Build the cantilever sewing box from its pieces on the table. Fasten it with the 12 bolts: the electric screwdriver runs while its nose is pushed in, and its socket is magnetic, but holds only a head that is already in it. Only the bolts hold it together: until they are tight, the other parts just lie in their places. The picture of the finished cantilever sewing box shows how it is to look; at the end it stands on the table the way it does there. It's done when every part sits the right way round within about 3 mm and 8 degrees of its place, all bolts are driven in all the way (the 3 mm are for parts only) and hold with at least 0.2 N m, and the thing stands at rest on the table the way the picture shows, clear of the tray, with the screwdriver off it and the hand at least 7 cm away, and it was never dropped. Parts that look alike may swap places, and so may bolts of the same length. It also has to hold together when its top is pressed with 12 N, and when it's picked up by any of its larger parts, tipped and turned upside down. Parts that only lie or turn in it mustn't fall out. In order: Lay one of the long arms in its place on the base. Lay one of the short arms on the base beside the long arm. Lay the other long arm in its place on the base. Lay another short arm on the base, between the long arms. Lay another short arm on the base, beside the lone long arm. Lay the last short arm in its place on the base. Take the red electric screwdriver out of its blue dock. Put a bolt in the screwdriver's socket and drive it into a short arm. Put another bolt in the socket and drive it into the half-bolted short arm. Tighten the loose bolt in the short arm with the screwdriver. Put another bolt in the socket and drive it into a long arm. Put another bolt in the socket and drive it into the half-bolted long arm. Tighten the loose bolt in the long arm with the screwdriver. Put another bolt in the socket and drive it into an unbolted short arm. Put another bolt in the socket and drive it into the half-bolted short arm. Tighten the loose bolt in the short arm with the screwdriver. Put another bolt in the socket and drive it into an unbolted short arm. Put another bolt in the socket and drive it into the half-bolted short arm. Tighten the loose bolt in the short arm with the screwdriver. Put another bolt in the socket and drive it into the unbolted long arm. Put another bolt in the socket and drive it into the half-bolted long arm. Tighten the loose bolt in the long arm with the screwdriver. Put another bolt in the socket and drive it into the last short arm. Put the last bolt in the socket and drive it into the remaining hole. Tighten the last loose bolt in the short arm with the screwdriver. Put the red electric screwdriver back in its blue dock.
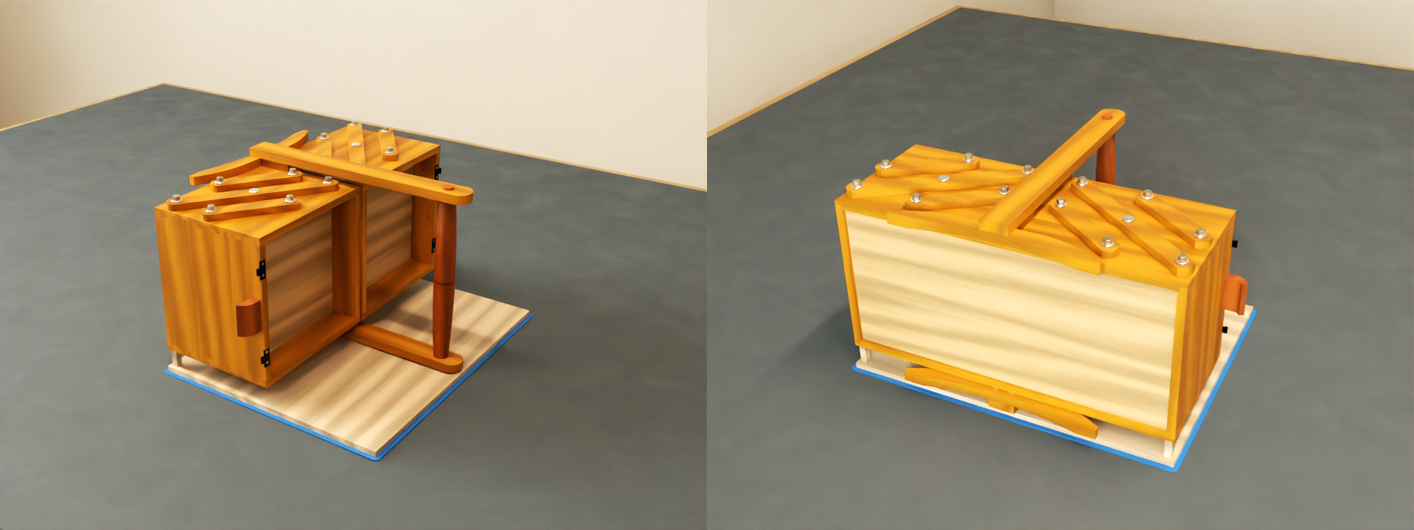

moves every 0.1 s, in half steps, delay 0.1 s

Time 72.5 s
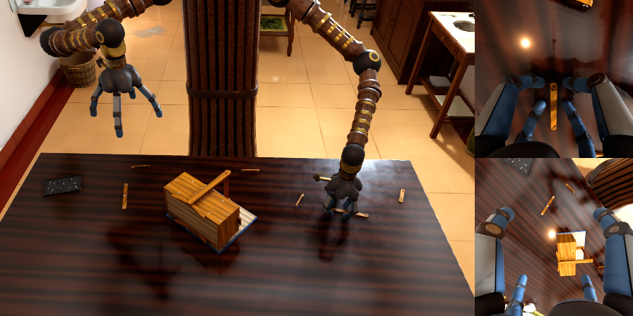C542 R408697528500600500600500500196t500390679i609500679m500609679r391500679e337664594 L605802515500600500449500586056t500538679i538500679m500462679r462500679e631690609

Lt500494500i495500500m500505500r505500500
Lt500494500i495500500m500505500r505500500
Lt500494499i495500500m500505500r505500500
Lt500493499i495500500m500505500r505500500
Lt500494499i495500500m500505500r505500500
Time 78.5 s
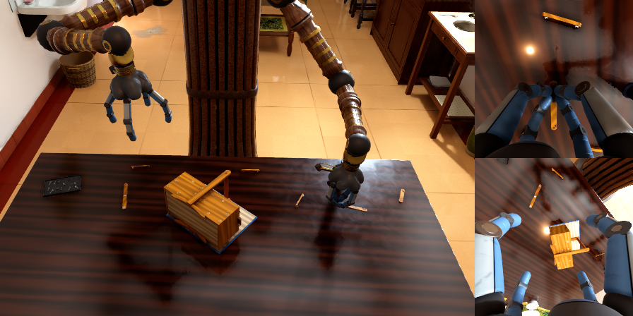C542 R423701524512599503599488489168t500405679i592500679m500592679r408500679e338656589 L601789515489599498451497587011t500515677i515497677m502484677r486503677e614719621

R594528475513528466500t500507500i489500500m500489500r511500500 L446432496490512546500
R594528472516530463500t500508500i489500500m500489500r511500500e542570481 L450434495488512546500
R594528472518530462500t500508500i489500500m500489500r511500500 L450438498485512546500
R592528474521530462500t500509500i489500500m500489500r511500500 L453442498485512546500
R592528477523532461500t500509500i488500500m500489500r511500500e548578492 L456446497485510546500
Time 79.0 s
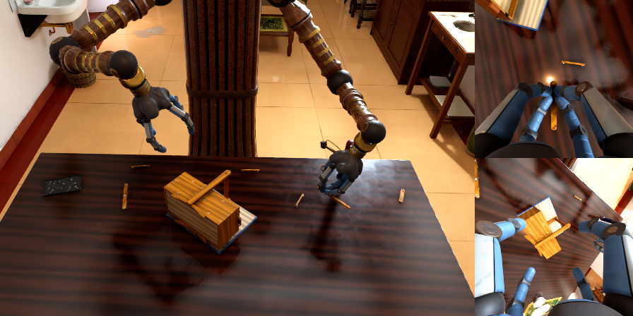C542 R449708516543590510584464460139t500417679i575500679m500575679r425500679e349671583 L585769513451587490464491593011t500515677i515497677m502484677r486503677e612721624

R592528477525530461500t500509500i488500500m500488500r512500500 L456446497485510546500
R594528475528528461500t500509500i488500500m500488500r512500500 L453444498482510546500
R595530474530526462500t500510500i488500500m500488500r512500500e563574493 L450444498482508546500e481514496
R594530475532524462500t500512500i487500500m500487500r513500500 L450444498482508546500
R591530475534522463500t500512500i487500500m500487500r513500500 L453442498479506546500
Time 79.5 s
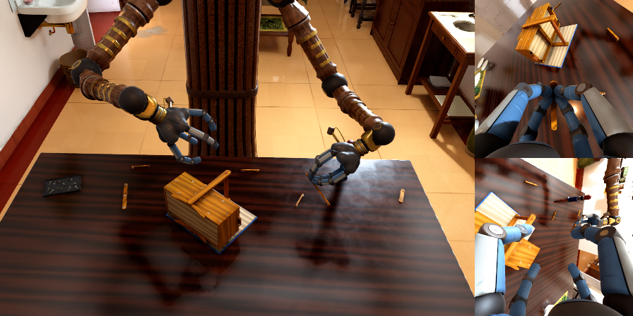C542 R477715509574566515555455429107t500431679i557500679m500558679r442500679e364691580 L572753512420557485477493597011t500515677i515497677m502484676r486503677e608725624

R592530477533520465500t500512500i487500500m500487500r513500500 L449442496479504546500
R594530475534518466500t500513500i487500500m500487500r513500500 L446442496481504545500
R595530474533514468500t500513499i487500499m500487499r513500499 L446442496480504542500
R594530475530512471500t500513499i486500499m500486499r514500499 L448444498482502538500
R588528478530510473500t500513500i487500500m500487500r513500500 L450448498484500535500
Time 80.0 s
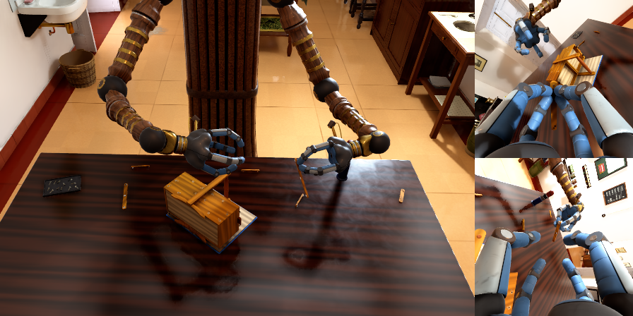C542 R503722501592534519530470409066t500452679i538500679m500538679r462500679e386707578 L558736510403518482482504598011t500515677i515497677m502484676r486503677e598731623

R580524481526508478500t500511500i493500500m500490500r507500500 L456454500488500527500e474512495
R572522484520506481500t500512500i494500500r506500500 L462462500489500520500
R562516492514506485500t500512500 L470470500491500516500
R552510499510504490500t500503498i491500497m500492497r508500497e546500491 L479478499495500512500
R538506506505502494500t500511493i479500489m500479489r522500489 L487486502
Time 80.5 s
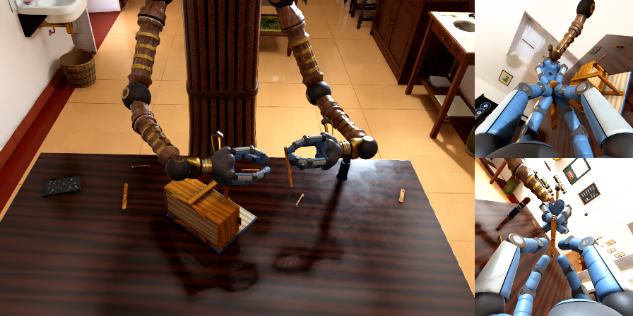C542 R525728496597512519521486403033t500472679i525500679m500524679r475500679e407711575 L548724509402494481481511598011t500515677i515497677m502484676r486503677e591735623

R529502507t500519488i469500480m500469480r531500480 L492494503500500503500
R516498506t500519490i474500482m500474482r526500482
R504498504500502500500 L497498503499500501500
Rt500508496i484502489m500483489r516502489
R497498503t500506497i487502491m500486490r513502491
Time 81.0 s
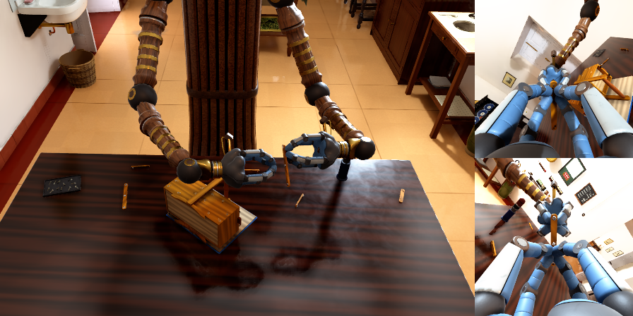C542 R532729496598509519520489403005t500485671i508498671m500509671r492498671e412711574 L546723509402491482481511597011t500515677i515497677m502484676r486503677e590735623

Rt500504498i490502493m500489493r510502493
Rt500502499i492502495m500491494r508502495
Rt500501499i494502496m500493495r506502496
Rt500501500i495502497m500493496r506502497
Rt500501500m500494497r505502498
Rt500501500i496502498m500495497r504502498
Rt500500499i497502498m500496497r503502498
Rt500493506i515502507m500513507r486502507
hold
Rt500495504m500511505
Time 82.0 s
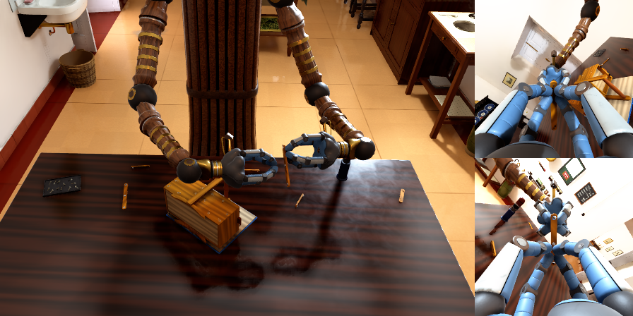C542 R532729496598509518519489403018t500479677i516499675m500516676r485499675e412711575 L546723509402491482481511597011t500515677i515497677m502484676r486503677e590735623

hold
hold
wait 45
R499498504
R510498504500492503500
R521498503503486506500
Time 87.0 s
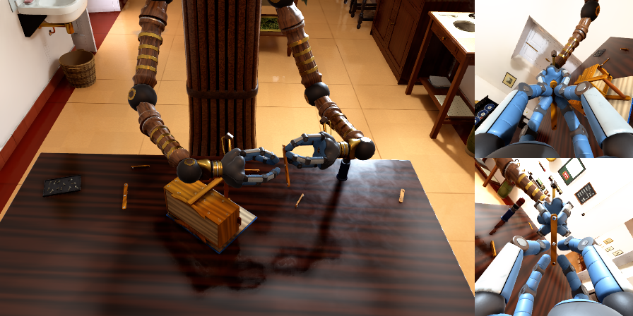C542 R533729497598509519520489403028t500476679i524500679m500524679r477500679e412711575 L546723509402491482481511597011t500515677i515497677m502484676r486503677e590735623

R527498506502488504500
R527500509500494503500
R520498508
R513498507
R506500505500500500500
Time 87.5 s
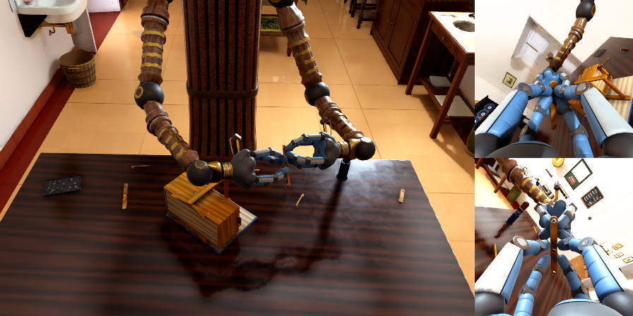C542 R540729498596512526528491404028t500476679i524500679m500524679r477500679e420706569 L546723509402491482481511597011t500515677i515497677m502484676r486503677e590735623

hold
hold
Rt500502500i498500500m500498500r502500500
Rt500504500i496500500m500496500r505500500
Rt500504500i495500500m500495500
Rt500505500i495500500m500495500r506500500
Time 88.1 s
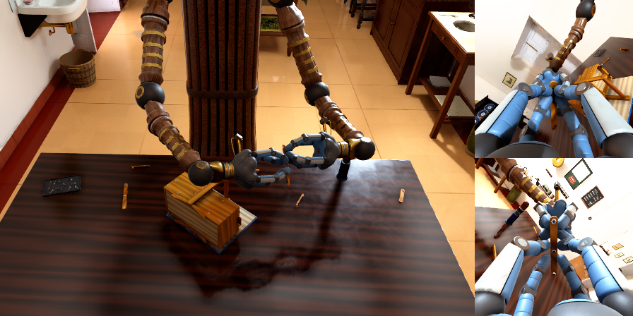C542 R540729498596512526528491404025t500478679i522500679m500522679r479500679e420706569 L546723509402491482481511597011t500515677i515497677m502484676r486503677e590735623

Rt500505500i501500500m500501500r500501499
R499498504t500501499i497500498m500497498r504501497 Lm498504498
Rt500502497i493500496m500493496r507501496
hold
Rt500502499r506500498
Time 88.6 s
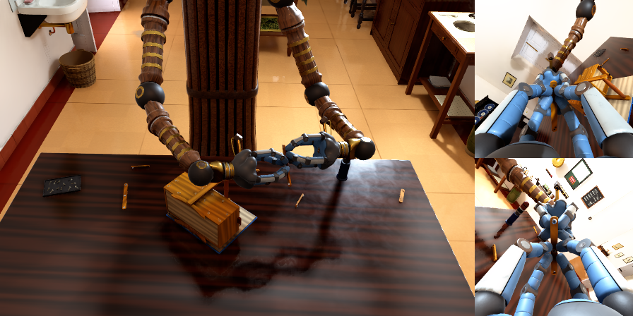C542 R540729498596512526528491404016t500483678i519500678m501518678r483500678e420706569 L546723509402491481481511597010t500515677i515498677m502485676r486503677e590735623

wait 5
Li495502497
Lt500501500i499502499m498500500r500497499
Lt500506501i505502501m498494502r494497501
Lt500509502i509502502m498491503r491497502
Lm499490504r490497503
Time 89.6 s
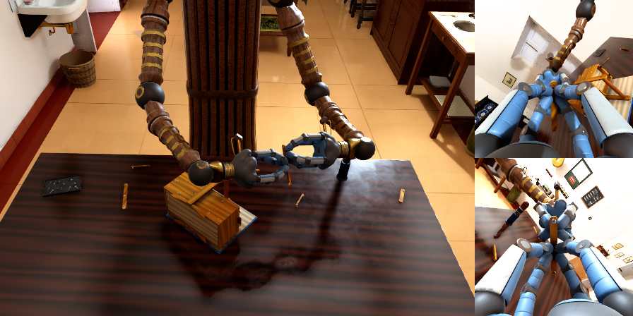C542 R540729498596512526527491404013t500484677i517501677m502516677r484498678e420706569 L546723509402491482481511597012t500517677i516499677m501485676r485503676e590735623

Lm500493502r491498503
Lm500498500r496499501
Lr499500500
L500498503r501500500
L503498503r501500500
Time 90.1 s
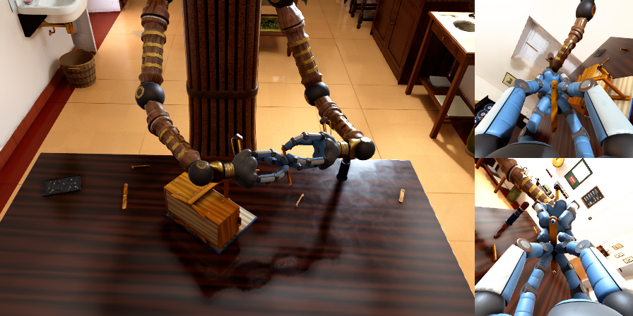C542 R541729498596512526528491404013t500484677i516501677m502516677r485498678e420706569 L546723509402491482481511597028t500524679i524500679m500476678r475500679e590735623

L504498504t500504500i504500500m500496500r497500500
L509500505
L516500506
L521500506t500506500i507500500m500493500r493500500
L521500506t500506500i507500500
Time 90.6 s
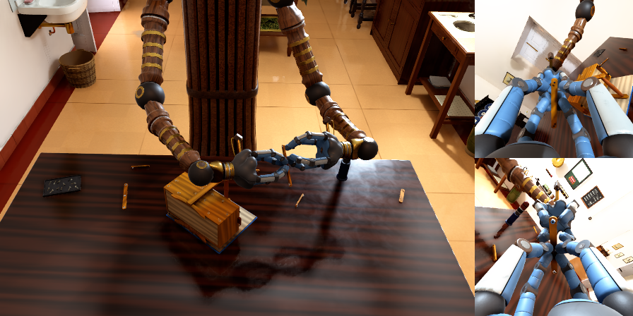C542 R540729498596512526528491404013t500484677i516501677m502516677r485498678e420706569 L550723509402491481481511597036t500528679i528500679m500472678r472500679e591735623

L512498505
hold
hold
hold
hold
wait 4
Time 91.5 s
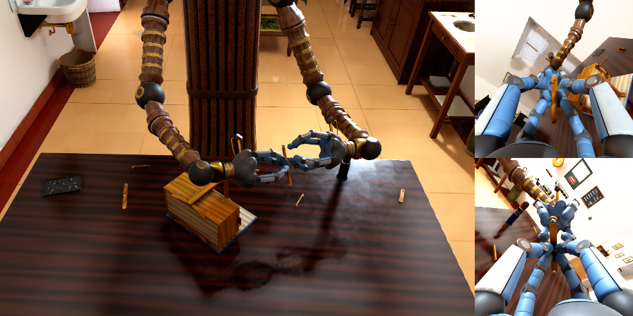C542 R541729498596512526528491404013t500484677i516501677m502516677r485498678e420706569 L552723510402491482481511597047t500534679i534500679m500467678r467500679e592734623

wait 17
L500498503
R483498501499500501500 L513500507
R467498497496498504500 L527502512t500502500i501500500m500498500r498500500
R452502493489498512500e470480488 L529512527491498489500t500507500i507500500m500492500r492500500
R445508492481496523500 L522526544479498478500t500509500i509500500m500491501r491500500e508506529
R437512491473494535500 L506534558471500470500i507500500
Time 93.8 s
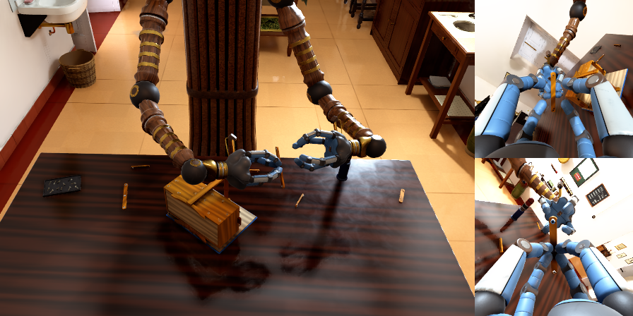C542 R533731496594520526529487405013t500484677i516501677m502516677r485498678e416705569 L558726514402495481480517597056t500538679i538500679m500462678r462500679e593734625

R439514492468492541500 L493538564465504465500
R443516491466490542500 L488536563462506462500
R446518491468488544500 L490534558462508459500m500499500
R449516491469486545500e478434468 L488534554462512459500
R450516492472484545500 L488532551462514459500
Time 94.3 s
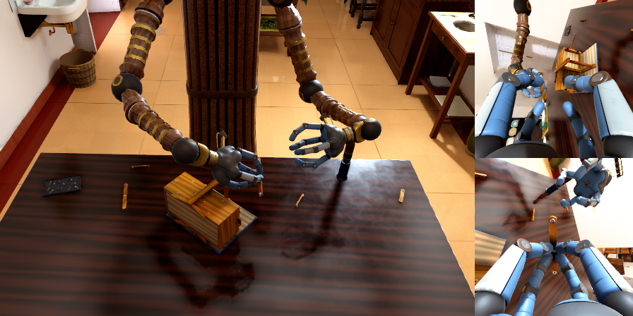C542 R517737493577561521545473415013t500484677i516501677m502516677r485498678e402694564 L557737530404522481495553584066t500543679i543500679m500457679r457500679e586741638

R450516492472484545500m498497499 L486530550463518460500
R453516492473482546500 L485530549466520460500
R453514492475480548500e513432468 L483530547466522460500e477510519
R452516493476480546500 L481530545466524460500
R450518492481480545500 L478530542469526460500
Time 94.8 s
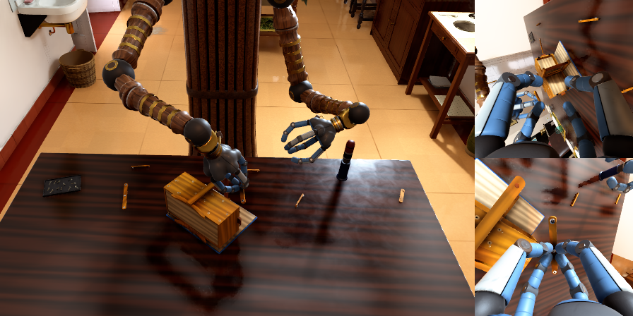C542 R503743490541591511569477431012t500484677i516501677m502516677r485498678e399677556 L554747543415550483532574559066t500543679i543500679m500457679r457500679e576746645

R450520492483480542500 L473530541473528461500
R460518493487484534500e529462483 L473528535477528465500e475506515
R470520497491488527500 L476524529480526471500e496502519
R476518497492490523500 L480520525483522474500e505500521
R486512501495494514500 L484512518489516482500e509500514
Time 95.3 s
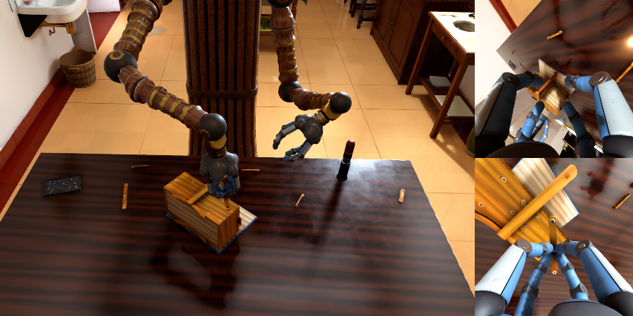C542 R491750487509600503583494445012t500484677i516501677m502515677r485498678e404666552 L548756552431571487566569529066t500543679i543500679m500457679r457500679e565749650

R493504502 L490506510495508490500
R496504502500500503500 L493504507497506494500e516498504
L493502507498504496500
R497502503 L496502507498504496500
R499502504499498501500 L496502507497504497500e511498502
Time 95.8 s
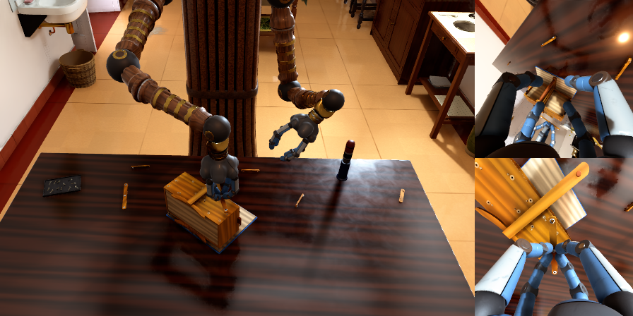C542 R489752486504600501584498447012t500484677i516501677m502515677r485498678e406665551 L546758553436576488573565521066t500543679i543500679m500457679r457500679e565749653

R497502503 L493502507497504497500
R499500501 L493502507498504496500
R497502503 L495502506498504496500
R497502503499500501500 L495502506498504496500e510498504
R497502503 L495502506497502497500
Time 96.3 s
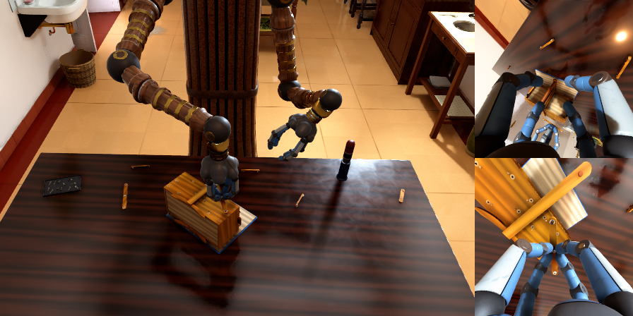C542 R489753487503600501585498447012t500484677i516501677m502515677r485498678e407665551 L545759554438578489576563517066t500543679i543500679m500457679r457500679e565749653

R499502504 L496502507497504497500
R497502503500498500500 L496502507498504496500
R499502501 L495502506498504496500
R499502501500500503500 L494502503497504494500e527496506
R497502503 L497502500495504493500e579484518
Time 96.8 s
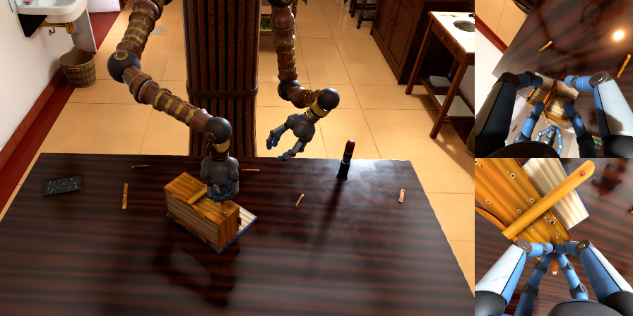C542 R488754487502600501585499448012t500484677i516501677m502515677r485498678e407665552 L545760555441580489579560513066t500543679i543500679m500457679r457500679e565749654

R497502503 L497502500494504495500e621468525
R497502503499498501500 L496500504494504497500e633456525
R499502501 L495502512497502500500e631446520
R499504501 L488508519497508494500e614444513
R496510502 L474518525489522482500
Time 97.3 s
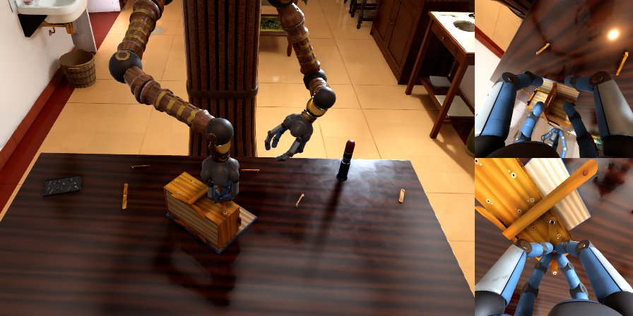C542 R488755487500600500586500449012t500484677i516501677m502515677r485498678e408666551 L544761556445583489582556508066t500543679i543500679m500457679r457500679e594740660

R496512502 L460526528485534472500
L453530527485540467500
R497500503 L451532526487542467500
L452534529490542466500
L452534529492542468500
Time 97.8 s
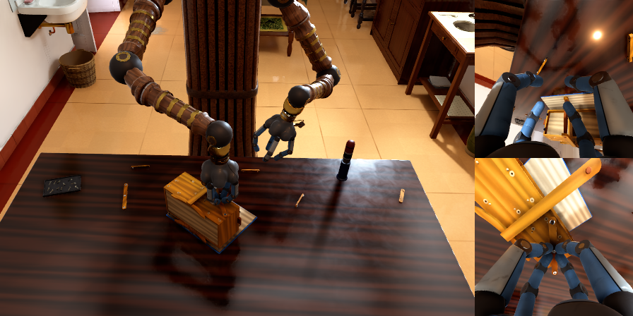C542 R488757487500600500586500449012t500484677i516501677m502515677r485498678e408667552 L533770563467594495591530472066t500543679i543500679m500457679r457500679e608732655

L449534529493542469500
L449534529496538472500
L451532526500534476500e491488418
L458530524501530479500
L467530521501524484500
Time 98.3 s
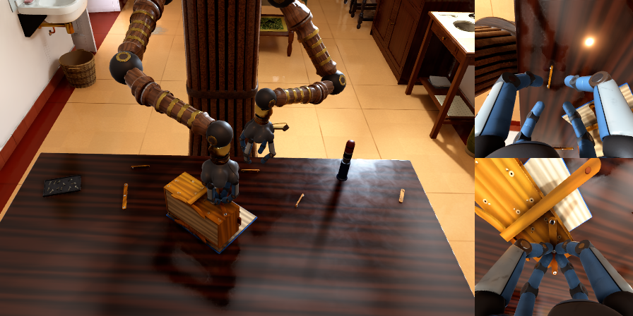C542 R488757487500600500586500449012t500484677i516501677m502515677r485498678e408667552 L521780570492600499579506439066t500543679i543500679m500457679r457500679e609728635

L477528516501518490500
L488524508501510493500
L496518504
hold
L499500501
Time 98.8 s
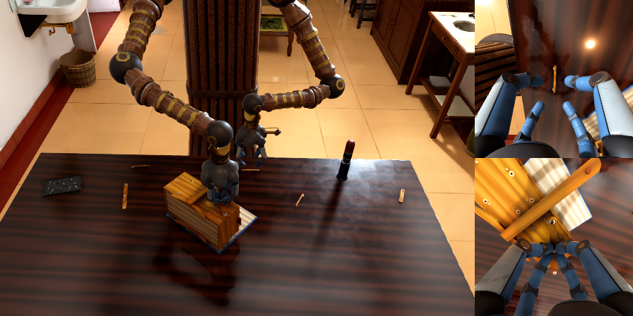C542 R488757487500600500586500449012t500484677i516501677m502515677r485498678e408667552 L518787573500600501572501430066t500543679i543500679m500457679r457500679e606727626

hold
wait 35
R496500502500502500500
R489506500497504500500
R483510498496506499500
R482512499496506499500
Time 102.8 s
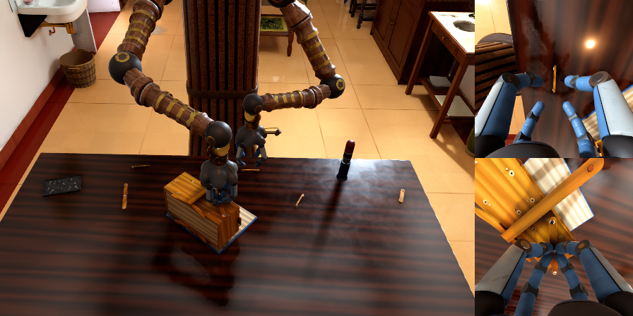C542 R487758486500600499585500447012t500484677i516501677m502515677r485498678e407667552 L518787572499600501572501430066t500543679i543500679m500457679r457500679e606727626

R484512499
R489512500
R494508500
hold
hold
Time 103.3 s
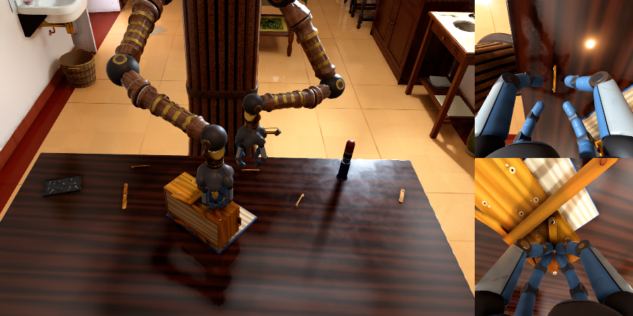C542 R484761485500600498584499445012t500484677i516501677m502515677r485498678e405669553 L518787572500600501572501430066t500543679i543500679m500457679r457500679e606727626

R497498503
hold
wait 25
R500500503
R500502503500502500500
R499504504
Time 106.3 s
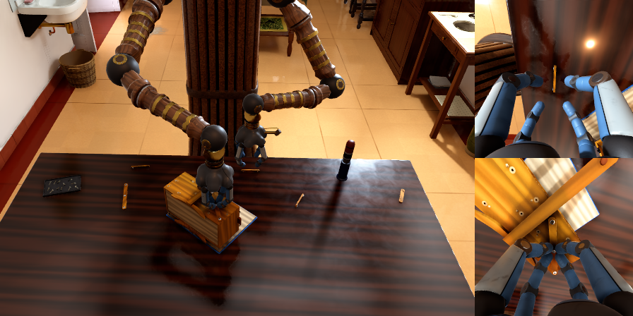C542 R484762485500600498584499445012t500484677i516501677m502515677r485498678e405669553 L518787572500600501572501430066t500543679i543500679m500457679r457500679e606727626

R497504503
hold
hold
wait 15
Rt500499500i500499500m498500499r501502499
Rt500495501i504499501m498505501r495502500
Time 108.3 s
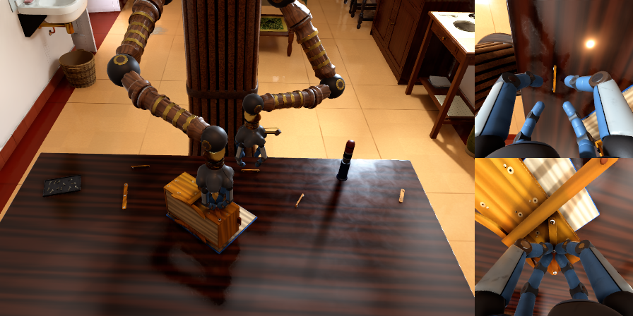C542 R484762486500600498583499444012t500484677i516501677m502515677r485498678e405670553 L518787572500600501572501430066t500543679i543500679m500457679r457500679e606727626

Rt500493502i507499502m498508502r491502501
Rt500493502i507499502m498509503r491502502
Rm498509503
Rt500499500m499503501
hold
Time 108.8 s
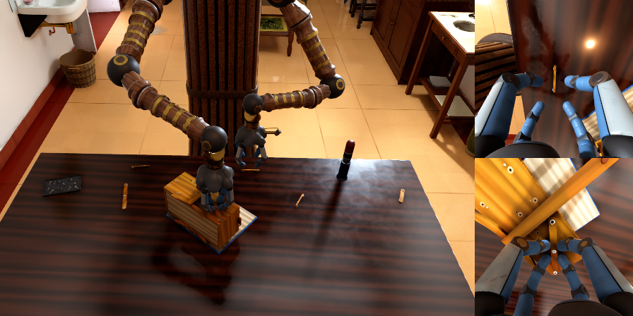C542 R484763485500600498583499444028t500476679i523500679m500524679r477500679e405670553 L518787572500600501572501430066t500543679i543500679m500457679r457500679e606727626

R500496503
R500494503
R499494501
R499492501
R499490501
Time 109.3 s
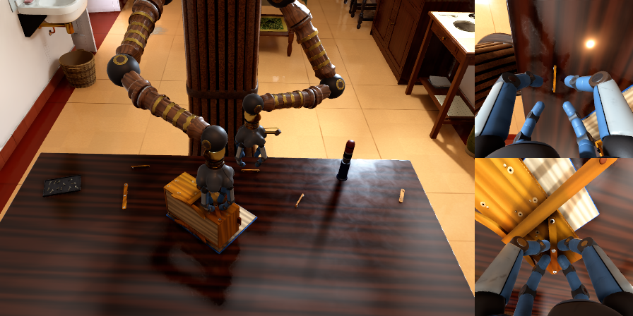C542 R484762485500600498583499444029t500476679i524500679m500524679r476500679e405670553 L518787572500600501572501430066t500543679i543500679m500457679r457500679e606727626

R497486503
R497484503t500497500i503500500m500502500r497500500
R499482501t500493500i508500500m500507500r492500500e504488496
R500480503t500498500i503500500m500502500r497500500
R499480501t500495500i506500500m500506500r494500500
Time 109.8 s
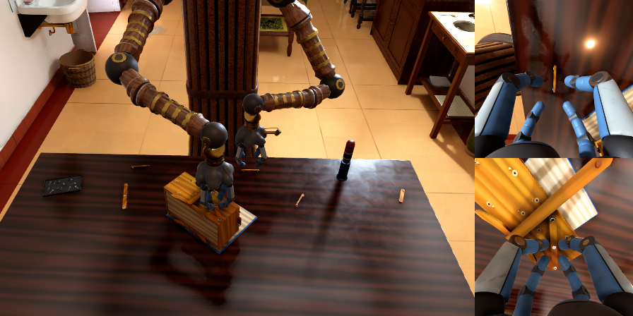C542 R484758485500600498583499444037t500472679i528500679m500528679r472500679e404668553 L518787572500600501572501430066t500543679i543500679m500457679r457500679e606727626

R497484503t500491500i510500500m500510500r491500500
R499490501t500490500r490500500
hold
R500498503
hold
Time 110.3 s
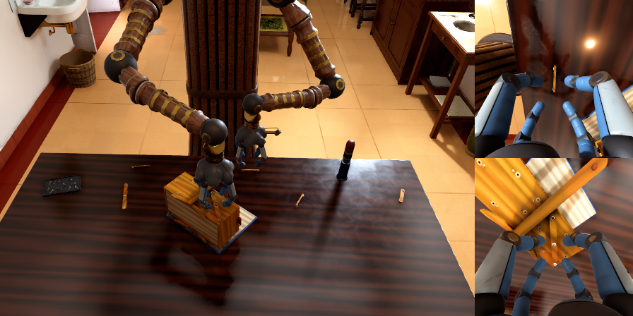C542 R484756485500600498583499444057t500462679i538500679m500538679r462500679e404666552 L518787572500600501572501430066t500543679i543500679m500457679r457500679e606727626

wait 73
L499502501
L500516497500502500500
L501530493
L502540491499502499500
L502542491e496504504
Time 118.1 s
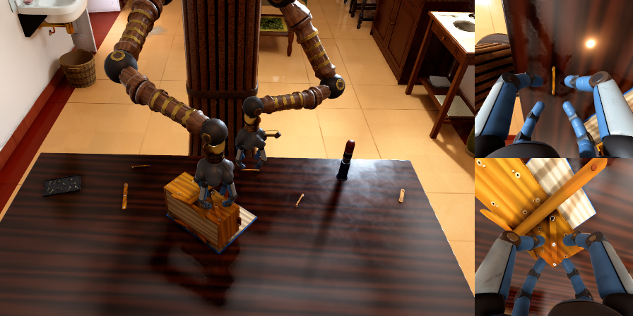C542 R484756485500600498583499444057t500462679i538500679m500538679r461500679e404666552 L518791571500600501571501430066t500543679i543500679m500457679r457500679e606727626

L504540493
L501534496
L500524497
L499514499
L500506497
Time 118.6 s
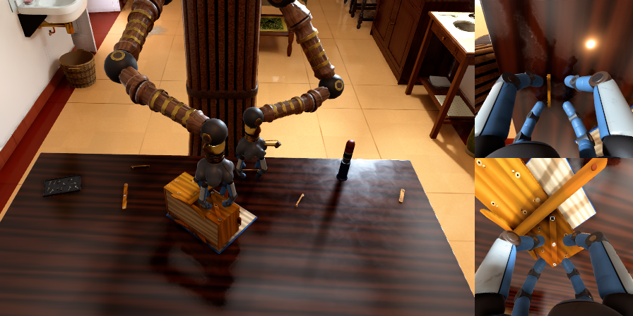C542 R484756485500600498583499444057t500462679i538500679m500538679r461500679e404666552 L519801569500600500571500429066t500543679i543500679m500457679r457500679e605728627

L500500497
L500498494
L498498496
L498496496
L498494496
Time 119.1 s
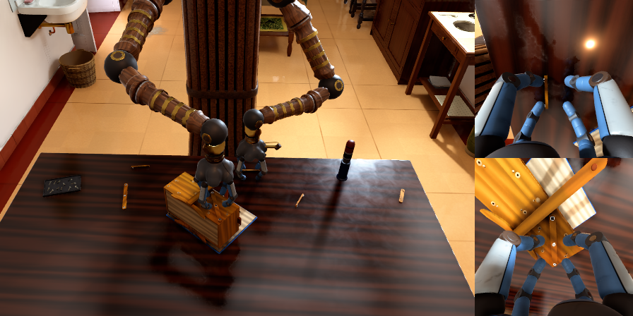C542 R484756485500600498583499444057t500462679i538500679m500538679r461500679e404666552 L519802568500600500571500429066t500543679i543500679m500457679r457500679e605728626

L498494496
L500494497
L500494497
L498494496
L497492497
